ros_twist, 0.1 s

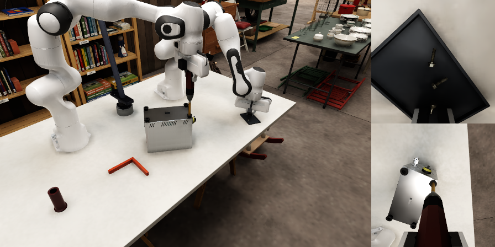R 513 38 394, -1 0 -100, 98 -21 -1, 34. L 575 507 16, 2 -5 -100, -92 -40 0, 10. Camera 1175 -676 847, -57 58 -58, 72 70 0

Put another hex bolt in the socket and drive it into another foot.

right_twist: {linear: {x: 0.000, y: 0.000, z: 0.000}, angular: {x: 0.00, y: 0.00, z: 0.00}}
right_gripper: {position: 0.024}
left_twist: {linear: {x: 0.009, y: 0.000, z: 0.000}, angular: {x: 0.02, y: -0.03, z: 0.00}}
left_gripper: {position: 0.007}
